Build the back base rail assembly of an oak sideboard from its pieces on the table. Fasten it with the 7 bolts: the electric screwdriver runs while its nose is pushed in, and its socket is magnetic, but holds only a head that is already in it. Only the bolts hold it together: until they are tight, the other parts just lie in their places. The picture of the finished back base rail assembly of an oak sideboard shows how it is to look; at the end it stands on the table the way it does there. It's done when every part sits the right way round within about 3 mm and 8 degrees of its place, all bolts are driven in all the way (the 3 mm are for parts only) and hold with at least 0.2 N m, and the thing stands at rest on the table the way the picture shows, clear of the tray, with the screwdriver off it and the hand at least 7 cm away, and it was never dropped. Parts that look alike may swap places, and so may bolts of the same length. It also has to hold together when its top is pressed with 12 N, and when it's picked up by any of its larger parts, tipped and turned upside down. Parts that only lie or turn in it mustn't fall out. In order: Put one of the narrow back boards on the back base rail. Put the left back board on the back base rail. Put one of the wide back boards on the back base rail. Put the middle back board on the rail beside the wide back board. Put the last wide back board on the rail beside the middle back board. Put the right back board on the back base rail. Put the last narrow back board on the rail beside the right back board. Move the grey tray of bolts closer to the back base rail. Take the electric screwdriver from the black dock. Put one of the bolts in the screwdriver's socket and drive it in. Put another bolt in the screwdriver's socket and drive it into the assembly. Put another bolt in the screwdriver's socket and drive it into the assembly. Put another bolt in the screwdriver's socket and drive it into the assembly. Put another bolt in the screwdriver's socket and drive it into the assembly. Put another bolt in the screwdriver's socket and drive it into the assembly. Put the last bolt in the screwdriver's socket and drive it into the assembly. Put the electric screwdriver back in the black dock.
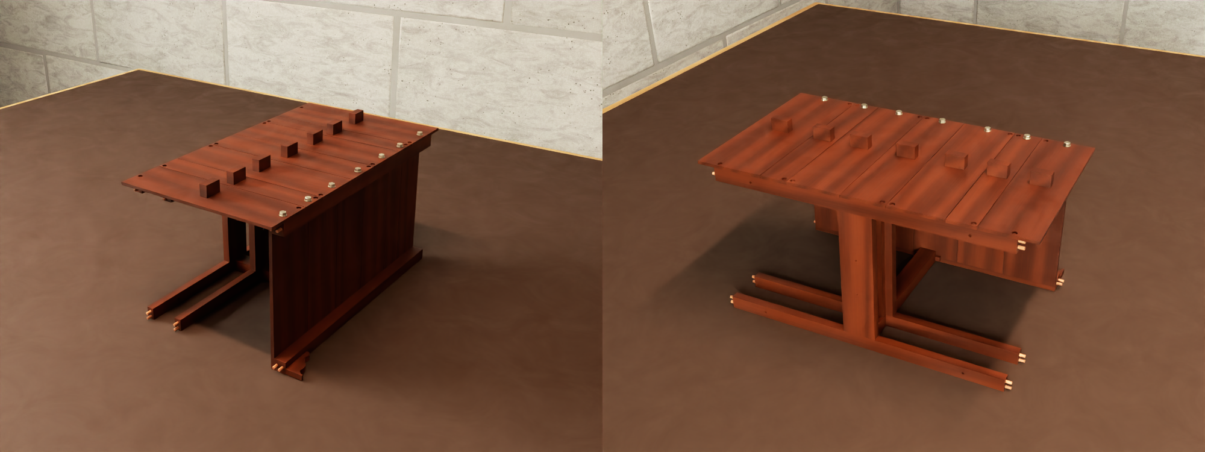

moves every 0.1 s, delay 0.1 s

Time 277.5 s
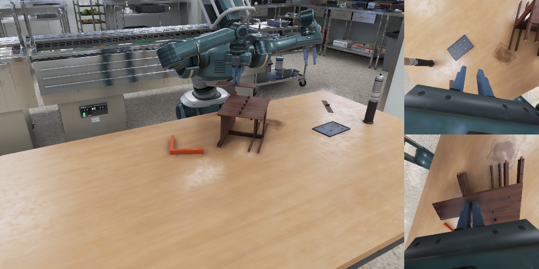C527 R535602579501600499595499470006e467566551 L621589609507590456406521527026e648572694

B500523500
B500521499
B500519499
B500517500
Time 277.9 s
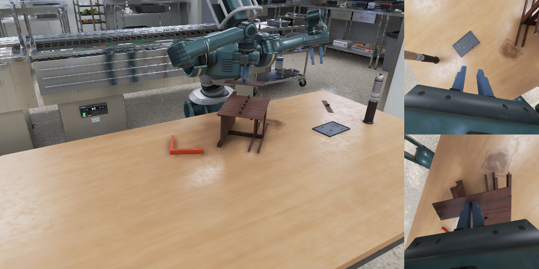C527 R544602583501600499595499470006e476566556 L630589613507590456406521527026e657572698

B500514500
B500512500
B500509500
B500507500
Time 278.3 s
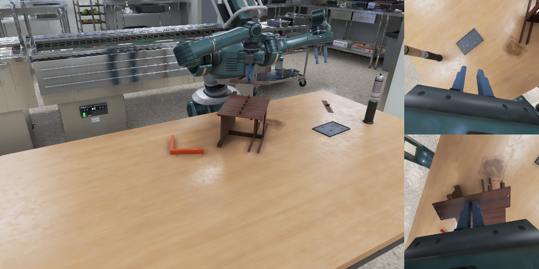C527 R549602586501600499595499470006e481566559 L636589616507590456406521527026e663572701

B500505500
hold
hold
hold
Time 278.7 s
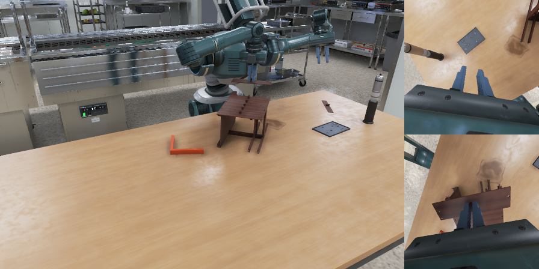C527 R551602587501600499595499470006e483566560 L638589617507590456406521527026e665572703

hold
hold
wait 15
R500496500
R500490500e498486504
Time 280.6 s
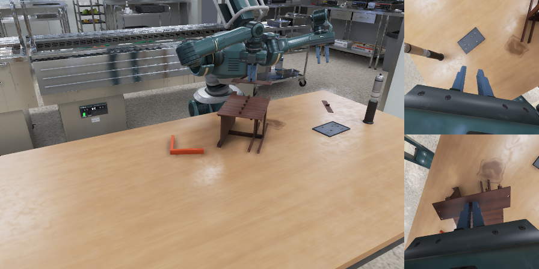C527 R551602587501600499595499470006e483566560 L637589617507590456406521527026e665572702

R501492500
R502501501e499493503
R503516501
R503529501
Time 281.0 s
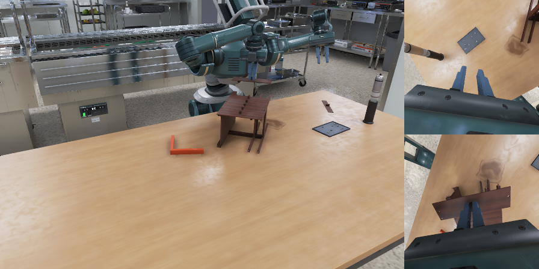C527 R552601587501600499595499470006e483563561 L638589617507590456406521527026e665572703

R502533501501500500500
R501528500
R500517500
R500507500
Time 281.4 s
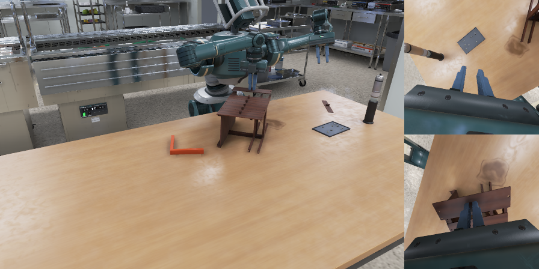C527 R552613588501600500595499470006e483568559 L638589617507590456406521527026e665572702

hold
hold
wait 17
R500501500
R501502500
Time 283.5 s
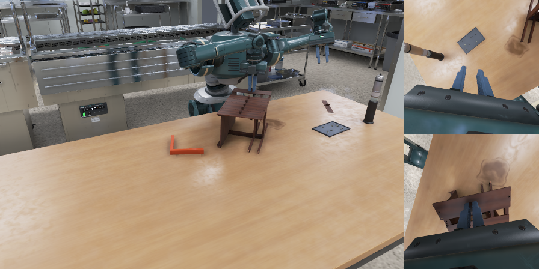C527 R552614588501600500595499470006e483569559 L637589617507590456406521527026e665572702

hold
R500502500
R500502500
R500503500
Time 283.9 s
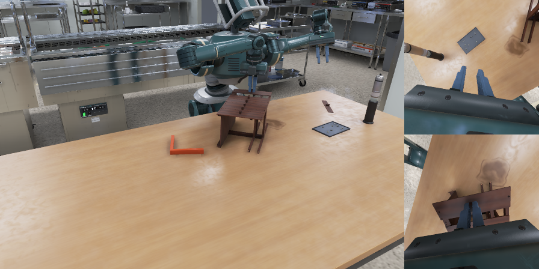C527 R553615588501600500595499470006e483570559 L638589617507590456406521527026e665572702

R500503500
R500502500
R500502500
hold
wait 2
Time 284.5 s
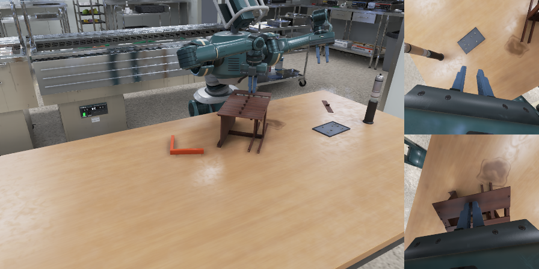C527 R553616588501600500595499469006e483570559 L637589617507590456406521527026e665572702

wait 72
R500501500
R500500500500500500519
hold
hold
hold
hold
hold
R500499500
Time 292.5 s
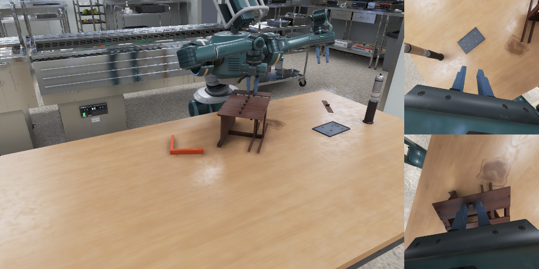C527 R553616588501600500595499470025e483570559 L638589617507590456406521527026e665572702

R500492500 L502497502501497501500
R500484500 L504496504501494503500
R498481497499500499500 L508504508502487507500
R493481493498500498500 L512517512504479510500
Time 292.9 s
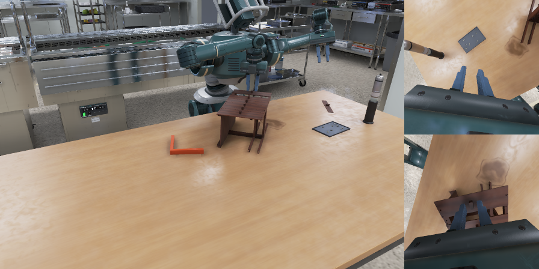C527 R553612588501600500595499469025e483568559 L638588618507590457405519523026e664572702

R483479482495500495500e471493506 L516528516506473513500
R474477473493500492500 L518534518507469513500
R469477467491500491500 L518538519507467513500
R467479464490500491500 L518540519508467511500
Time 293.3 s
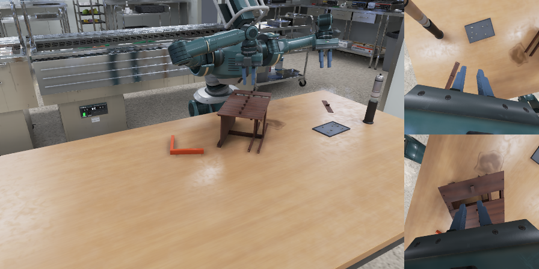C527 R546603581508599494595490470025e472566562 L645598624505594466401501488026e664577708

R466480463490500490500 L518540519508467510500
R466481463490500490500 L518539518508467509500
R467482465490500490500 L518541519508467508500
R470484469491500491500e461511524 L518541519508467507500
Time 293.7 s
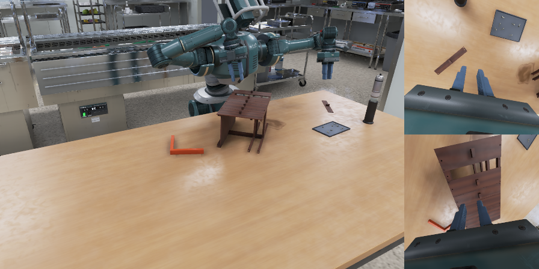C527 R532595565523595480592472473025e451571569 L652615632504598479419491442026e663583714

R476488476492501494500 L518542519508466506500
R484493483495501496500 L518543518508466505500
R493497492498500498500 L517545517508467503500
R498499497499500499500 L514543515507471502500
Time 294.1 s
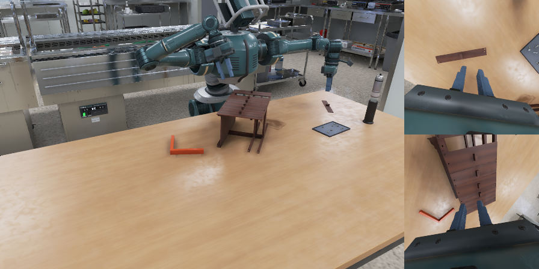C527 R522590555532590470588460476025e438575577 L660633639501600492457493410026e661586719

R500500500 L509535510505480501500
L505525505503489500500
L502512501501496500500
L501504500
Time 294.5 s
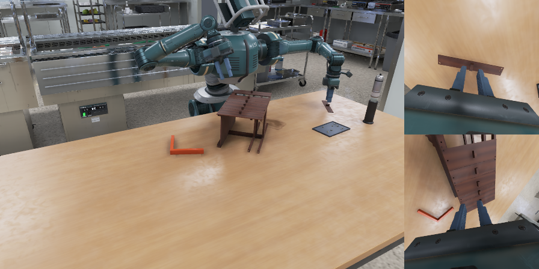C527 R521589554533589469588459476025e437576577 L665648644500600500487500401026e661587719

hold
hold
hold
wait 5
L500502500
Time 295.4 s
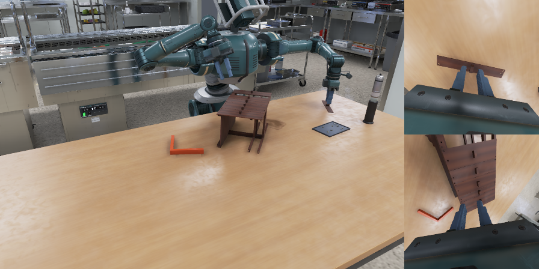C527 R521589554533589469588459476025e437576577 L665649644500600500487500401026e661587719

L499507500
L499511500
L500511500
L500508500
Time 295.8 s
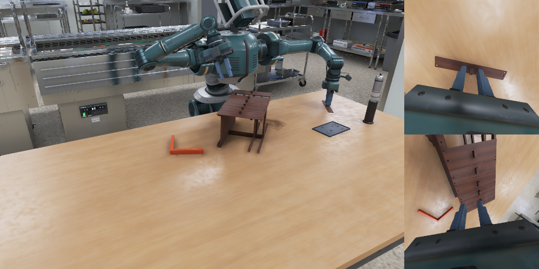C527 R521589554533589469588459476025e437576577 L665652644500600500487500401026e661587719

L500504500
hold
hold
L500500500500500500474
hold
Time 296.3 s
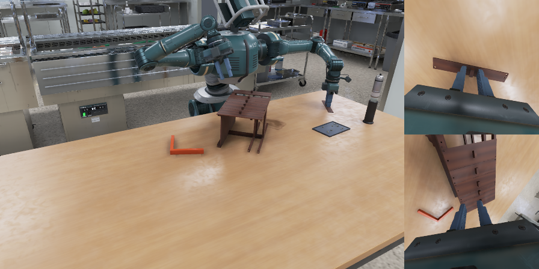C527 R521589554533589469588459476025e437576577 L665654644500600500487500401026e661588719

hold
hold
hold
hold
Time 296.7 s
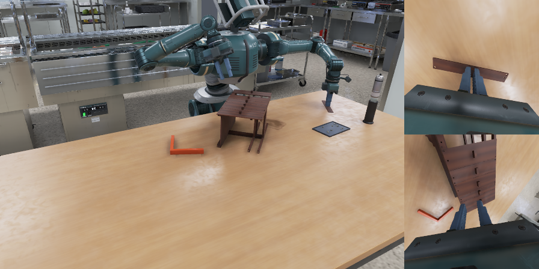C527 R521589554533589469588459476025e437576577 L665654644500600500487500401007e661588719

L500497500
L500490500
L500484500
L500483500
L500487500
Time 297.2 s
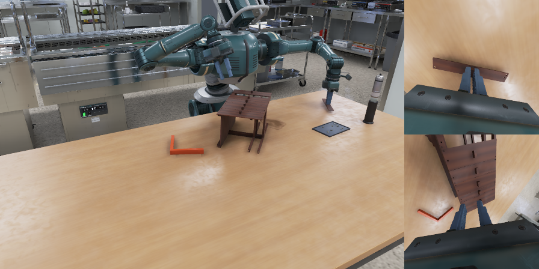C527 R521589554533589469588459476025e437576577 L665650644500600500487500401007e661587719

hold
hold
L500500500
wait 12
L500499500
L497493498500501500500
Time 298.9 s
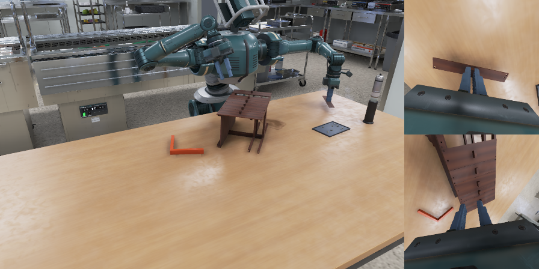C527 R521589554533589469588459476025e437576577 L665647644500600500487500401007e661587719

L492485496499503500500
L481479489498507501500
L470477482498512502500
L462477477497515502500
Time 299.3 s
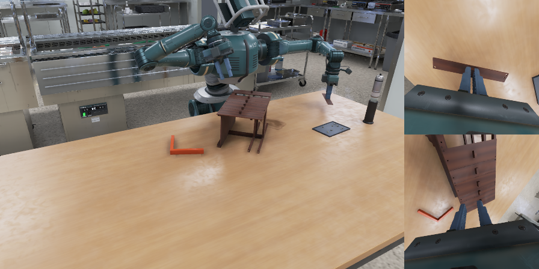C527 R521589554533589469588459476025e437576577 L661641642499600499482498402007e661587718

L457477475496516501500
L456479474496517501500
L456481474496517502500
L455481474495517502500e506486464
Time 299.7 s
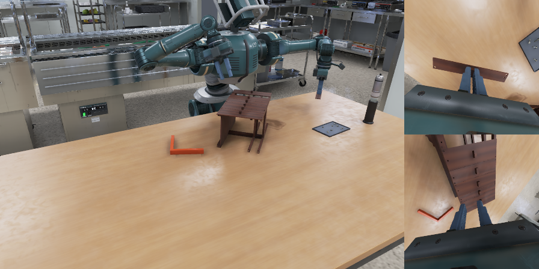C527 R521589554533589469588459476025e437576577 L644632631497600494460494408007e665584707

Re500500500 L455481474495517501500
L455482474495517501500e501484459
L455481474495517501500
L455479474495517500500
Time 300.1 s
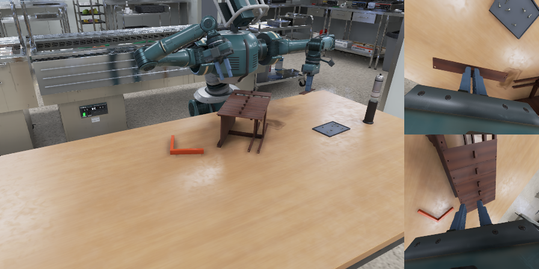C527 R521590554533589469588459476025e437576577 L624624620494599489439487422007e667578691

L456482475495517500500
L456482474494517500500e489483456
L455481474494517500500
L456481475494517500500
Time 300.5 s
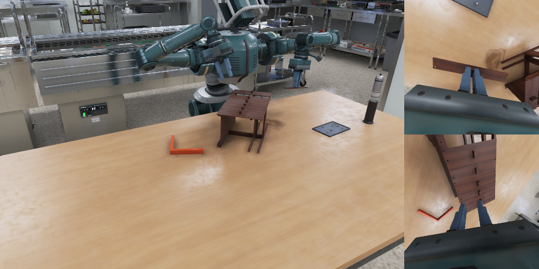C527 R522589554533589469588459476025e437576577 L605616609491598483421483441007e664571671

L455481474494517499500
L456482474494516499500
L455482473494517499500e472484462
L456482474494517498500
